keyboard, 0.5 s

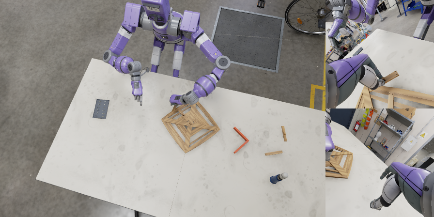R -198 1527 737, 2 97 -26, 8 -26 -96, 49, tips 15 3 124, 15 90 125, 6 44 74, -10 40 66. L 35 1612 740, -2 100 -2, 92 1 -38, 0, tips 15 -38 124, 16 -54 126, 7 -43 68, -10 -41 61. Base. Camera 1689, -3 92 40, 100 3 0

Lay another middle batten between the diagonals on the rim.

R> x1 B -3 26 -1.7
